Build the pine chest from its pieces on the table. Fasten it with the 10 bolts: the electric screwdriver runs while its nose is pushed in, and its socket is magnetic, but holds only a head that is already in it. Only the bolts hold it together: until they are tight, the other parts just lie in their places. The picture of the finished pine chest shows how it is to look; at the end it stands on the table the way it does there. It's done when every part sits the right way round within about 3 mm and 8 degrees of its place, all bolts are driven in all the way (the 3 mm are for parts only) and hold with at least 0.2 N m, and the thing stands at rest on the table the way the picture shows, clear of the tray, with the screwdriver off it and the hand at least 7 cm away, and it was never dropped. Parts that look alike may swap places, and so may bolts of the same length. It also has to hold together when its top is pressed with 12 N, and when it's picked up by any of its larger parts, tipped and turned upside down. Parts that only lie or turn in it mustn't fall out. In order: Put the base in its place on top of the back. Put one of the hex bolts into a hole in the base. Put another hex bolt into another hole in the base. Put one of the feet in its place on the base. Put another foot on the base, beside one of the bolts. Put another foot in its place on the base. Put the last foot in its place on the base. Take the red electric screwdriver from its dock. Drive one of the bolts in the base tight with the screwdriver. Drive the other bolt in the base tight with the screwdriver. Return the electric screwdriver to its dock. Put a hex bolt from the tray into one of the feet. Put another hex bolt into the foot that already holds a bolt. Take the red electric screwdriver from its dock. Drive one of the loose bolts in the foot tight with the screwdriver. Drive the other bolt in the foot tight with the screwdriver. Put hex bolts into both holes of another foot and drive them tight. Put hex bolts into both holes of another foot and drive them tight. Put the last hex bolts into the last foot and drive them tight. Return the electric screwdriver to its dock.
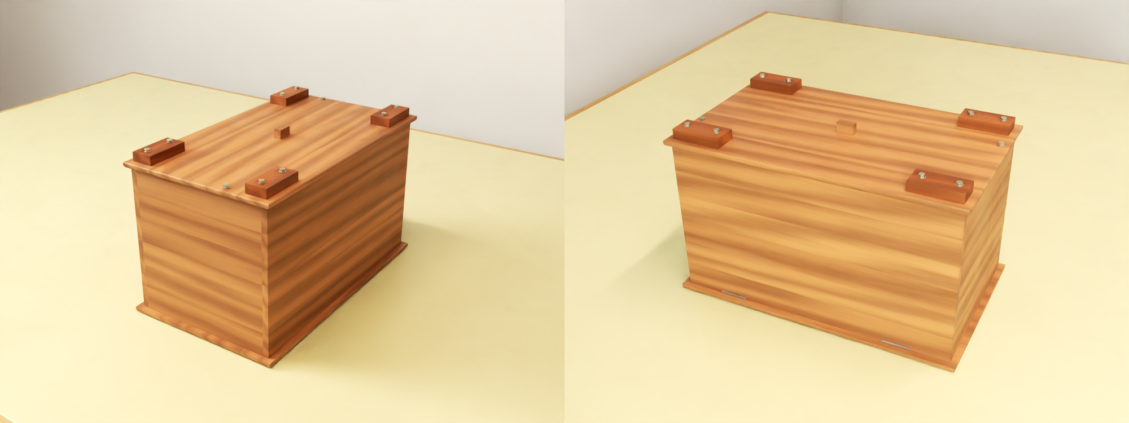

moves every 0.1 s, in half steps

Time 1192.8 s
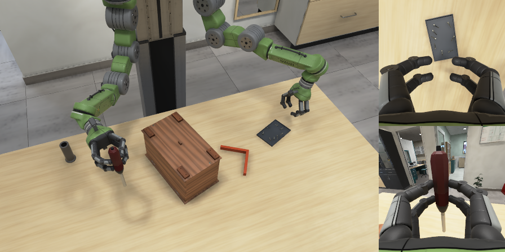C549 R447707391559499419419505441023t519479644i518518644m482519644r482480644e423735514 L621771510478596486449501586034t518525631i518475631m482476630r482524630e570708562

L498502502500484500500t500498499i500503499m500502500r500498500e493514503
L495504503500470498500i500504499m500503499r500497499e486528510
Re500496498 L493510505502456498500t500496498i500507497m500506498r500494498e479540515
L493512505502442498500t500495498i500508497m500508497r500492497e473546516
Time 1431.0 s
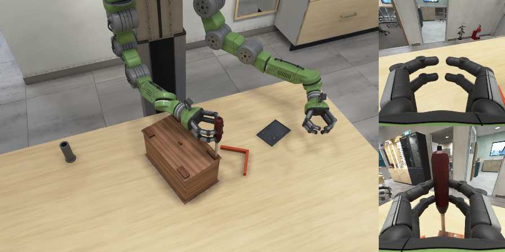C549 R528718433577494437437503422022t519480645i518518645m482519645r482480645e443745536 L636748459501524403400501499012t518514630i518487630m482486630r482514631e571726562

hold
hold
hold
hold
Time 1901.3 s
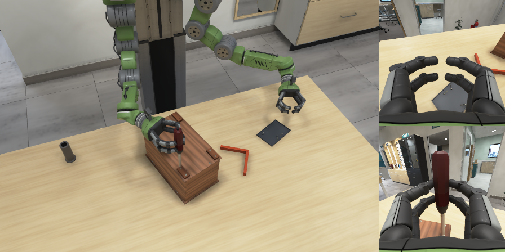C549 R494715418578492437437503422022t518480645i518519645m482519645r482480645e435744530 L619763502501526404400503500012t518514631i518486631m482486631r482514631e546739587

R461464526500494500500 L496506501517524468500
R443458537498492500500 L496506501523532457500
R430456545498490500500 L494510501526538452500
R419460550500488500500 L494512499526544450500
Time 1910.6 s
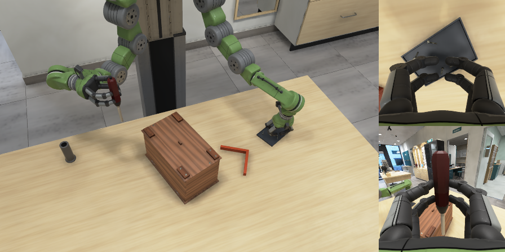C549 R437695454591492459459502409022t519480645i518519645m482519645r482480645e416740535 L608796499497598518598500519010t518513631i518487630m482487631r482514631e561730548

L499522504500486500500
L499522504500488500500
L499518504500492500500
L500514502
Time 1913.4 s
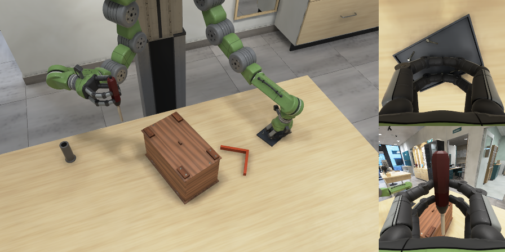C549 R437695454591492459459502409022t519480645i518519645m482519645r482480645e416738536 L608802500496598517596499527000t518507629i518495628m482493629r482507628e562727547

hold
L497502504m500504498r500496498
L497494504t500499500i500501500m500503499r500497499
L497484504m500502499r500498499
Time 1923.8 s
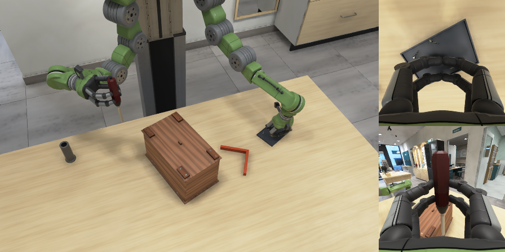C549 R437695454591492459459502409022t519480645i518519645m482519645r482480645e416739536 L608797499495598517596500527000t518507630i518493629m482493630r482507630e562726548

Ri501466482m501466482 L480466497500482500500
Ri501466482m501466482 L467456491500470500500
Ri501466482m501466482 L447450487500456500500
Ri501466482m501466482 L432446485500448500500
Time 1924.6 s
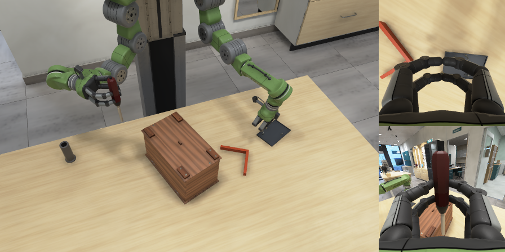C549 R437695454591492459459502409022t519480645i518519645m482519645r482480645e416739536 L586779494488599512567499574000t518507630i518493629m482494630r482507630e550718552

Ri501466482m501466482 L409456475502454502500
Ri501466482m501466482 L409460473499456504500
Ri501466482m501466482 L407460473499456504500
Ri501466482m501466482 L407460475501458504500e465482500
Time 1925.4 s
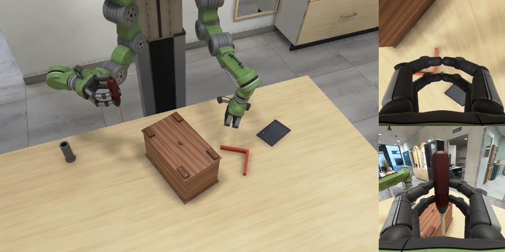C549 R437695454591492459459502409022t519480645i518519645m482519645r482480645e416739536 L544761482479598502508500600000t518507630i518493629m482494630r482507630e535711554

Ri501466482m501466482 L407462475498462526500e486500498
Ri501466482m501466482r501534483 L407464475497462532500e487508504
Ri501466482m501466482r501534483e500494500 L405466476495462534500e487520508
Ri501466482m501466482r501534483 L405468476492464535500
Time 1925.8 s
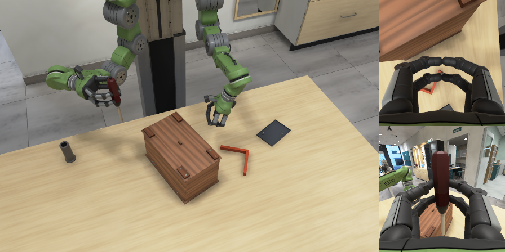C549 R437695454591492459459503409022t519480645i518519645m482519645r482480645e416739535 L524754476461592492481500598000t518507630i518493629m482494630r482507630e532713554

Ri501466482m501466482r501534483 L407468477490472535500
Ri501466482m501466482r501534483 L407472475490480535500e484522512
Ri501466482m501466482r501534483e498500498 L405472472488488535500
Ri501466482m501466482r501534483 L408474471486494536500
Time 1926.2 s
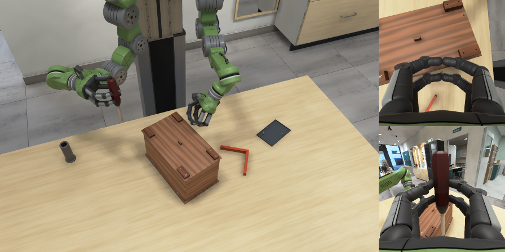C549 R437695454591492459459502409022t519480645i518519645m482519645r482480645e416740535 L507748471445581480466500594000t518507630i518493629m482494630r482507630e528716557

Ri501466482m501466482r501534483 L408472469484498538500
Ri501466482m501466482r501534483 L409480473483498540500
Ri501466482m501466482r501534483 L407484477481500541500
Ri501466482m501466482r501534483 L406490479480500545500
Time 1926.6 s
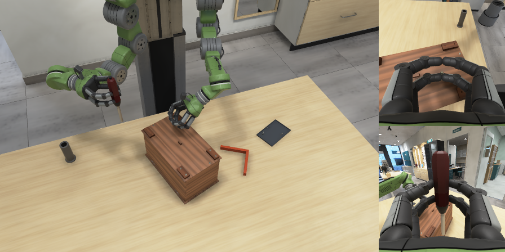C549 R437695454591492459459502409022t519480645i518519645m482519645r482480645e416739536 L484742464424559471465500594000t518507630i518493629m482494630r482507630e525721557

Ri501466482m501466482r501534482 L409496477479500551500
Ri501466482m501466482r501534482 L418504479477498553500
Ri501466482m501466482r501534483 L436512481478498549500
Ri501466482m501466482r501534483 L456518487483498540500
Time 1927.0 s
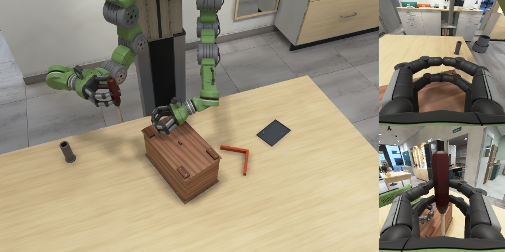C549 R437695454591492459459502409022t519480645i518519645m482519645r482480645e416739536 L468742460410529466465500594000t518507630i518493629m482494630r482507630e523729557

Ri501466482m501466482r501534483 L475516494488498526500t500498499i500502500m500502499r500498499
Ri501466482m501466482r501534483 L488512498493498515500
Ri501466482m501466482r501534482 L496506501497498508500
Ri501466482m501466482r501534482
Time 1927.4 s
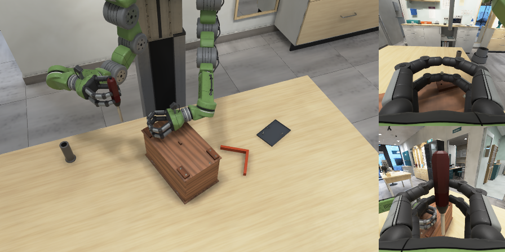C549 R437695454591492459459502409022t519480645i518519645m482519645r482480645e416739536 L463745458407512465464500593000t518507630i518494629m482494629r482507630e522733557

Ri501466482m501466482r501534483
Ri501466482m501466482r501534483
Ri501466482m501466482r501534483
Ri501466482m501466482r501534483
Ri501466482m501466482r501534482
Ri501466482m501466482r501534482
Ri501466482m501466482r501534483
Ri501466482m501466482r501534483
Ri501466482m501466482r501534483
Ri501466482m501466482r501534482
Ri501466482m501466482r501534482
Ri501466482m501466482r501534483
Ri501466482m501466482r501534483
Ri501466482m501466482r501534483
Ri501466482m501466482r501534482
Ri501466482m501466482r501534482
Ri501466482m501466482r501534483
Ri501466482m501466482r501534483
Ri501466482m501466482r501534483
Ri501466482m501466482r501534482
Ri501466482m501466482r501534482
Ri501466482m501466482r501534483
Ri501466482m501466482r501534483
Ri501466482m501466482r501534483
Ri501466482m501466482r501534482
Ri501466482m501466482r501534482
Ri501466482m501466482r501534483
Ri501466482m501466482r501534483
Ri501466482m501466482r501534483
Ri501466482m501466482r501534482
Ri501466482m501466482r501534482
Ri501466482m501466482r501534483
Ri501466482m501466482r501534483
Ri501466482m501466482r501534483
Ri501466482m501466482r501534482
Ri501466482m501466482r501534482
Ri501466482m501466482r501534483
Ri501466482m501466482r501534483
Ri501466482m501466482r501534483
Ri501466482m501466482r501534482
Ri501466482m501466482r501534482
Ri501466482m501466482r501534483
Ri501466482m501466482r501534483
Ri501466482m501466482r501534483
Rt499522490i501466482m501466482r501534482
Ri501466482m501466482r501534482
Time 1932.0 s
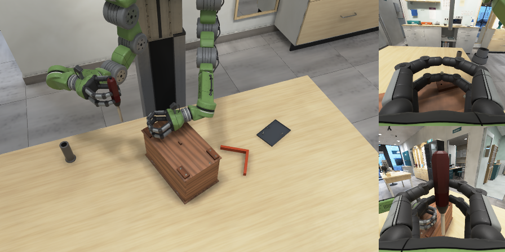C549 R437695454591492459459502409022t518480645i518519645m482519645r482481645e416739536 L462745458407511464464500593000t518507630i518494629m482494629r482507630e522733557

Rt500522490i501466482m501466482r501534483
Ri501466482m501466482r501534483
Ri501466482m501466482r501534483
Ri501466482m501466482r501534483
Ri501466482m501466482r501534483
Ri501466482m501466482r501534483
Ri501466482m501466482r501534483
Ri501466482m501466482r501534483
Ri501466482m501466482r501534483
Ri501466482m501466482r501534483
Ri501466482m501466482r501534483
Ri501466482m501466482r501534483
Ri501466482m501466482r501534483
Ri501466482m501466482r501534483
Ri501466482m501466482r501534483
Ri501466482m501466482
Ri501466482m501466482
Ri501466482m501466482r501534482
Ri501466482m501466482r501534482
Ri501466482m501466482
Ri501466482m501466482
Ri501466482m501466482
Ri501466482m501466482
Ri501466482m501466482
Ri501466482m501466482
Ri501466482m501466482
Ri501466482m501466482
Ri501466482m501466482
Ri501466482m501466482
Ri501466482m501466482
Ri501466482m501466482
Ri501466482m501466482
Rm501466482
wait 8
L503504505
L505514505
L506516503
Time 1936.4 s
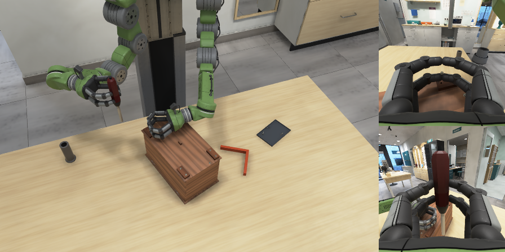C549 R437695454591492459459502409022t518480645i518519645m482519645r482480645e416739536 L463746458407511464464501593000t518507630i518494629m482494629r482507630e522734557

L504508503
hold
hold
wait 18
L502498502498500500500
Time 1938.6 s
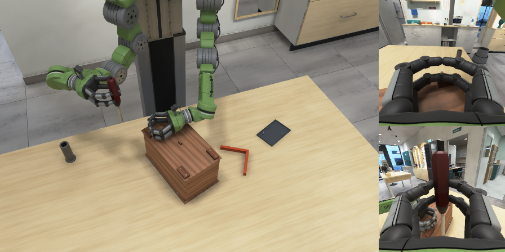C549 R437695454591492459459502409022t518480645i518519645m482519645r482480645e416739536 L463747458407511464464500593000t518507630i518494629m482494629r482507630e522734557

L502500502496500501500
L502500502493500503500
hold
hold
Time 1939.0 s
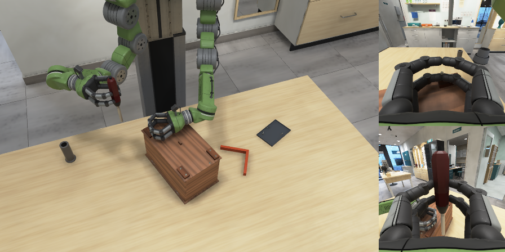C549 R437695454591492459459502409022t518480645i518519645m482519645r482480645e416739536 L463748458407509464464503593000t518507630i518494629m482494629r482507630e522735557

hold
L499498504
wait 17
L501498504502500498500
L501496504
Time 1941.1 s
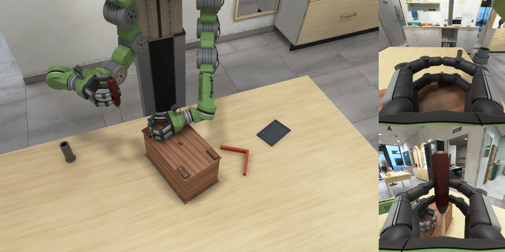C549 R437695454591492459459502409022t518480645i518519645m482519645r482480645e416739536 L463748458407510464464502593000t518507630i518494629m482494629r482507630e522735557

L502496502502500498500
hold
hold
hold
Le500510498
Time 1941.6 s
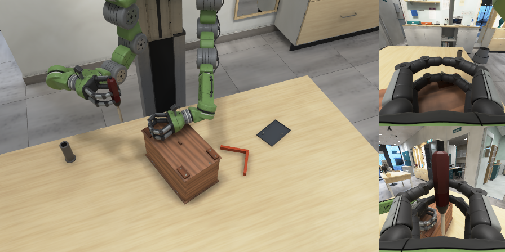C549 R437695454591492459459502409022t518480645i518519645m482519645r482480645e416739536 L463747458407510464464502593000t518507630i518494629m482494629r482507630e522734557

Re498500498
hold
hold
hold
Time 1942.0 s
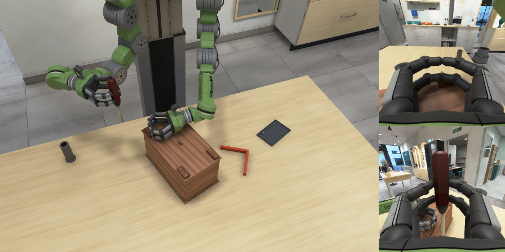C549 R437695454591492459459502409022t518480645i518519645m482519645r482480645e416739536 L463747458407510464464502593000t518507630i518494629m482494629r482507630e522735557

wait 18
Ri499466482m499466482r499534483
Ri499466482m499466482r499534483
Ri499466482m499466482
Ri499466482m499466482
Ri499466482m499466482
Ri499466482m499466482r499534483
Ri499466482m499466482r499534483
Ri499466482m499466482r499534483
Ri499466482m499466482r499534483
Ri499466482m499466482r499534483
Ri499466482m499466482r499534483
Ri499466482m499466482r499534483
Ri499466482m499466482r499534483
Ri499466482m499466482r499534483
Ri499466482m499466482r499534483
Ri499466482m499466482r499534483
Ri499466482m499466482r499534483
Ri499466482m499466482r499534483
Ri499466482m499466482r499534483
Ri499466482m499466482r499534483
Ri499466482m499466482r499534483
Ri499466482m499466482r499534483
Ri499466482m499466482r499534483
Ri499466482m499466482r499534483
Ri499466482m499466482r499534483
Ri499466482m499466482r499534483
Ri499466482m499466482r499534483
Ri499466482m499466482r499534483
Ri499466482m499466482r499534483
Ri499466482m499466482r499534483
Ri499466482m499466482r499534483
Rt501522490i499466482m499466482r499534483
Ri499466482m499466482r499534483
Ri499466482m499466482r499534483 L501502504
Ri499466482m499466482r499534483 L501504504
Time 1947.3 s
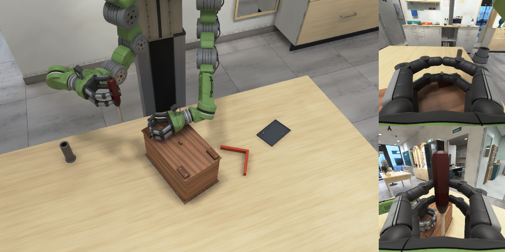C549 R437695454591492459459502409022t519480645i518519645m482519645r482480645e416739536 L463748458407510464464502593000t518507630i518494629m482494629r482507630e522735557

Rt500522490i499466482m499466482r499534483 L502504502
Ri499466482m499466482r499534483
Ri499466482m499466482r499534483
Ri499466482m499466482r499534483
Ri499466482m499466482r499534483
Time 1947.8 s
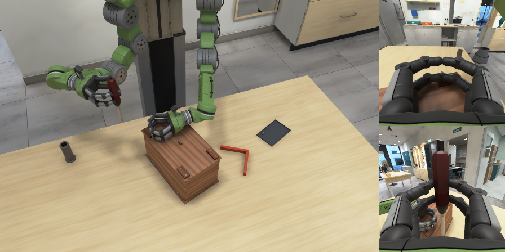C549 R437695454591492459459502409022t519480645i518519645m482519645r482480645e416739536 L463748458407510464464502593000t518507630i518494629m482494629r482507630e522735557

Ri499466482m499466482r499534483
Ri499466482m499466482r499534483 Le500512498
Ri499466482m499466482r499534483e498498498
Ri499466482m499466482r499534483 Le500506498
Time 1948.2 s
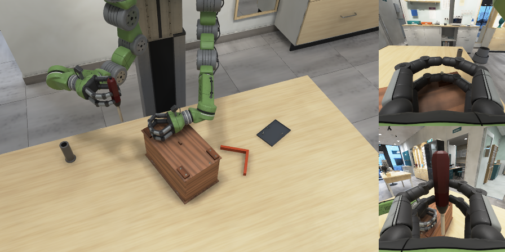C549 R437695454591492459459503409022t519480645i518519645m482519645r482480645e416740535 L463749458407511464464501593000t518507630i518494629m482494629r482507630e522736557

Ri499466482m499466482r499534483
Ri499466482m499466482r499534483
Ri499466482m499466482r499534483
Ri499466482m499466482r499534483
Ri499466482m499466482
Ri499466482m499466482
Ri499466482m499466482
Ri499466482m499466482
Ri499466482m499466482 L501500504
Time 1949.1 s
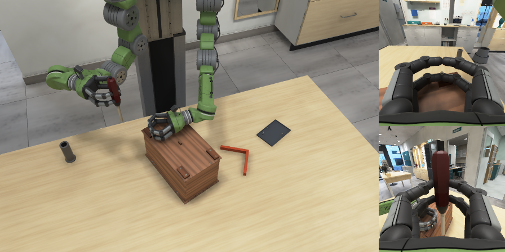C549 R437695454591492459459502409022t519480645i518519645m482519645r482480645e416740535 L463748458407510464464502593000t518507630i518494629m482494629r482507630e522737557

Ri499466482m499466482
Ri499466482m499466482 L502500502
Ri499466482m499466482 Lt500499499i500501499m500501499
Ri499466482m499466482 Lt500502500i500498500m500498500r500501500
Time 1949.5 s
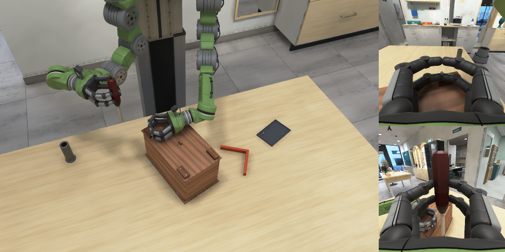C549 R437695454591492459459502409022t519480645i518519645m482519645r482480645e416740535 L463749458407510464464502593000t518507630i518494629m482494629r482507630e522737557

Ri499466482m499466482 Lt500506501i500494501m500494501r500505501
Ri499466482m499466482 Lt500507501i500493501m500492501r500507501
Ri499466482m499466482r499534482 Lm500494501
Ri499466482m499466482r499534482 Lt500502500
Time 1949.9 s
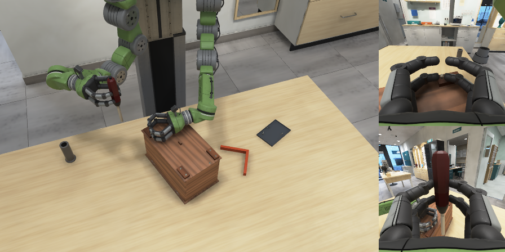C549 R437695454591492459459502409022t519480645i518519645m482519645r482480645e416740535 L463749458407510464464502593011t518514631i518487630m482487630r482513630e522737557

Ri499466482m499466482
Ri499466482m499466482
Ri499466482m499466482 L501496504
Ri499466482m499466482 L501492504
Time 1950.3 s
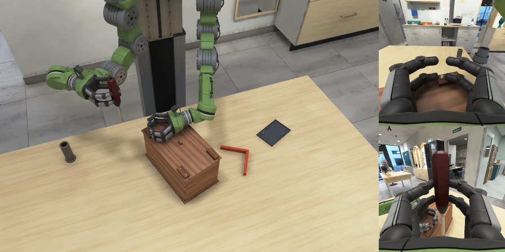C549 R437695454591492459459502409022t519480645i518519645m482519645r482480645e416740535 L463749458407510464464502593012t518514631i518486630m482486631r482514631e522737557

L502492502
L502494502
hold
hold
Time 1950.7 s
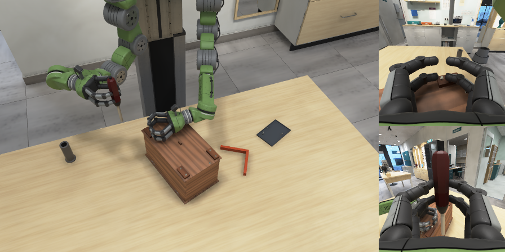C549 R437695454591492459459502409022t519480645i518519645m482519645r482480645e416740535 L463748458407511464464502593012t518514631i518486630m482486631r482514631e522736557

hold
Le500522498
Re498500498
Le500512498
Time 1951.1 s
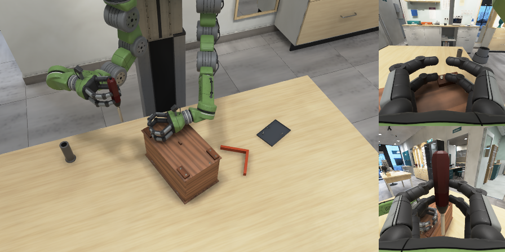C549 R437695454591492459459503409022t519480645i518519645m482519645r482480645e415741535 L463748458407511464464501593012t518514631i518486630m482486631r482514631e522739558

Re502490502
hold
hold
hold
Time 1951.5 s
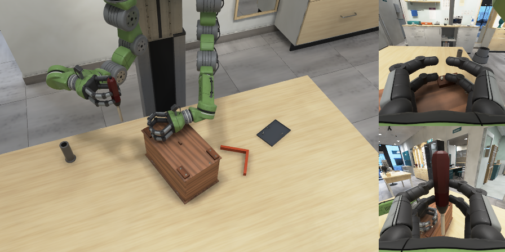C549 R437695454591492459459502409022t519480645i518519645m482519645r482480645e416740535 L463748458407510464464502593012t518514631i518486630m482486631r482514631e522738557

hold
hold
hold
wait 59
Rt499522490
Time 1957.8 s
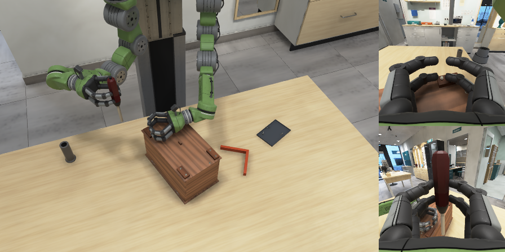C549 R437695454591492459459502409022t519480645i518519645m482519645r482480645e416740535 L463748458407510464464502593012t518514631i518486630m482486631r482514631e522738558

hold
Rt500522490
hold
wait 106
L503492505
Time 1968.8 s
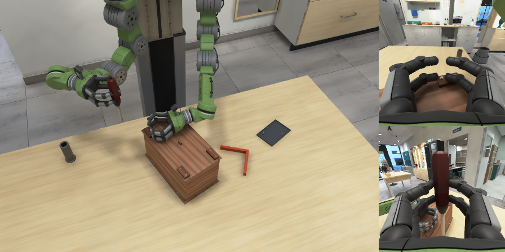C549 R437695454591492459459502409022t518480645i518519645m482519645r482480645e416740535 L463748458407510464464502593012t518514631i518486630m482486631r482514631e522738558

L509486508500500498500
L522478512504496490500e504500513
L536472514511490482500
L555472521519482471500
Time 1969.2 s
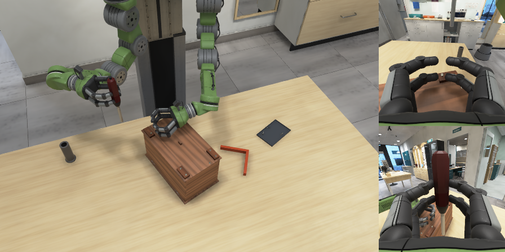C549 R437695454591492459459502409022t518480645i518519645m482519645r482480645e416740535 L469744460411521460459500591012t518514631i518486630m482486631r482514631e523738561

L572476528527476462500
L586490532531474458500
L594500532533472459500
L598512530533474461500
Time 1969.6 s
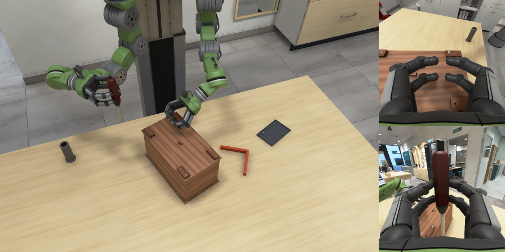C549 R437695454591492459459502409022t518480645i518519645m482519645r482480645e416740535 L487743465430554453442496581012t518514631i518486630m482486631r482514631e525732568

L596520532532478465500t500499500i500501500m500501500r500499500e508486503
Re500498500 L596526532531480471500
L596528530533480473500e512496488
Re502494500 L596528530532482475500
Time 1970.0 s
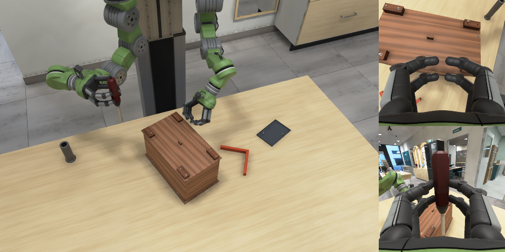C549 R437695454591492459459502409022t518480645i518519645m482519645r482480645e415740535 L508749471451576458429492570010t518513631i518487630m482487631r482513631e527729569

L600536531532484477500e515494482
Re502490502 L599530528530484479500
L597540528532484481500
L595532528531484483500e520482475
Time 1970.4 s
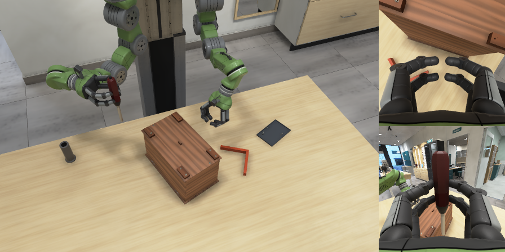C549 R437695454591492459459502409022t518480645i518519645m482519645r482480645e416739535 L528756476466590471420489559010t518513631i518487630m482487631r482513631e530725566

L596540530531484483500
L598538530529484484500
L598540530526484488500
L596542530520484491500
